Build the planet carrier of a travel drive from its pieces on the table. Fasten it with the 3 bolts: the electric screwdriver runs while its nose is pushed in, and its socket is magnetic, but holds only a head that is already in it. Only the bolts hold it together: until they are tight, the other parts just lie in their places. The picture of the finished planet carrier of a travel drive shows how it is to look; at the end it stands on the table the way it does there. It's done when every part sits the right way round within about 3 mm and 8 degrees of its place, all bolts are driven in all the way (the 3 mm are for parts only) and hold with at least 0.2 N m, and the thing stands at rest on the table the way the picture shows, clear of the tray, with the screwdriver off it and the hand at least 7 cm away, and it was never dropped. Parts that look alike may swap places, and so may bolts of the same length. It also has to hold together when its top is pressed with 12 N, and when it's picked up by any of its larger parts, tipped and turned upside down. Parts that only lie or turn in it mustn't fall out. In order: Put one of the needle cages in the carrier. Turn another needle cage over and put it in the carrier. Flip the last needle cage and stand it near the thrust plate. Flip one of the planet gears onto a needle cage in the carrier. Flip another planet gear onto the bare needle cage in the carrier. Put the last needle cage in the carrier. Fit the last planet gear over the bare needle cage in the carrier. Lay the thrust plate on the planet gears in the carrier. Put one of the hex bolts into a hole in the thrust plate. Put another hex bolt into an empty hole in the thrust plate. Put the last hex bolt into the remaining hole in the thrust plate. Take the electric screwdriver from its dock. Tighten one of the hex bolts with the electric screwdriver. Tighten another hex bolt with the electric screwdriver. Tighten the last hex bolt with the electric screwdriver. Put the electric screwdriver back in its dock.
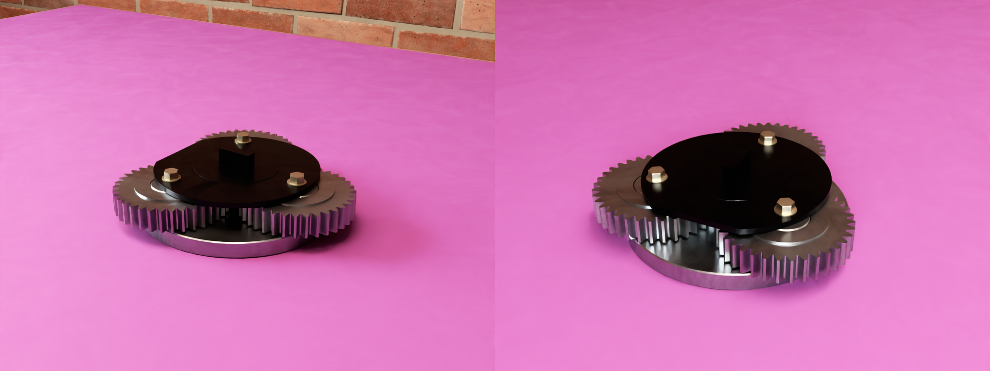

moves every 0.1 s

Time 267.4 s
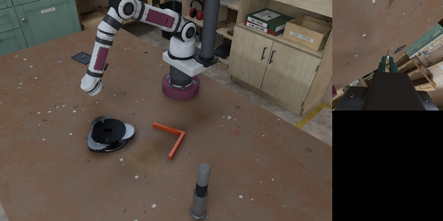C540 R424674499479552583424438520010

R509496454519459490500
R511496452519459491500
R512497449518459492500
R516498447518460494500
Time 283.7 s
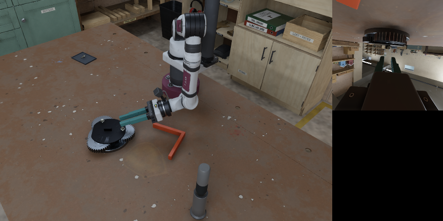C540 R461672435404524484516501401023

R482500511500511501500
R472500520500518501495
R463501528499524501500
R458501535499528501500
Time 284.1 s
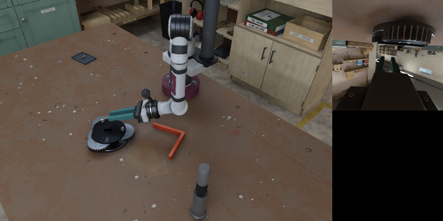C540 R448673444403523510489500401018

R457501540499531500500
R459502544499532498500
R463503546498532497500
R468503549498532496500
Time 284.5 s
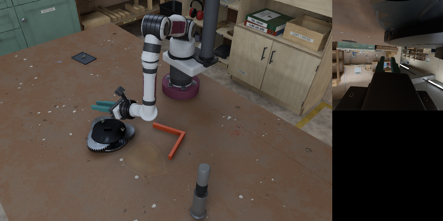C540 R434673459415526547452500412018

R473503550497532496500
R476504551495533495500
R478504552493533494500
R480503552492533493500
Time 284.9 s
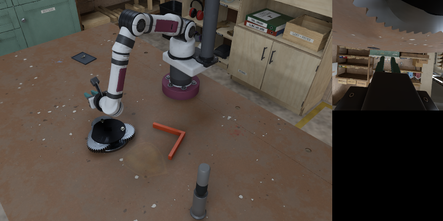C540 R422675482452537580414500448018

R482502551490533493500
R483503549488532493500
R484503548485531494500
R483503548484530495500
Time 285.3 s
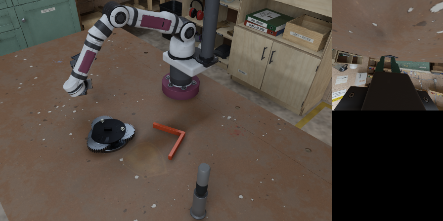C540 R415676502495555583400504491018

R482502549482529497500
R482502549481528498500
R482503548481525500500
R483503547481523503500
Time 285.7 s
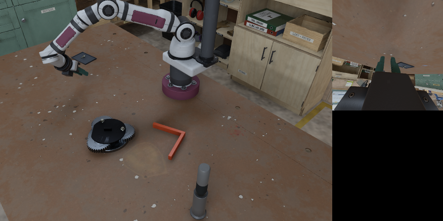C540 R408677522525575561404509528018

R484503546481521505500
R482503546482519507500
R482503547483517508500
R482501548485515509500
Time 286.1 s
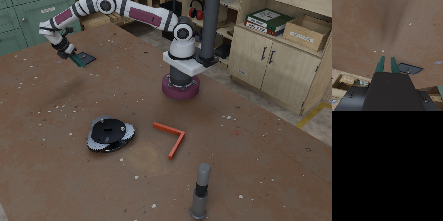C540 R401678542530590532414511551018

R484500549486514511500
R486502550487512512500
R489502552489511513500
R491502553491510514500
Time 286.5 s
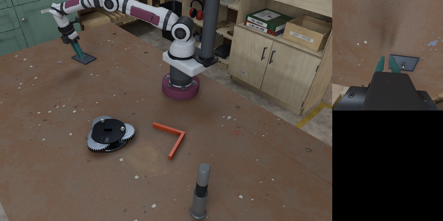C540 R396678560520597512422509562018

R493502552492509514500
R495503548493508513500
R497505539495506510500
R497508527498504507500
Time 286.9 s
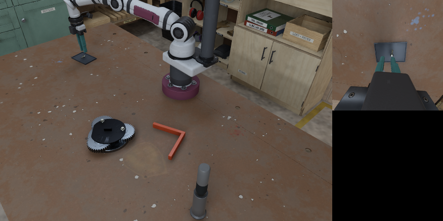C540 R395679579504600500429503570018

R497508516499503504500
R497507507500501502500
hold
R499502500
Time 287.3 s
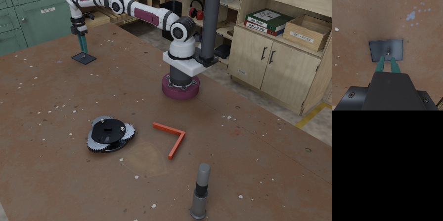C540 R394682583500600499430501572018

hold
hold
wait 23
R500501500
R500503500
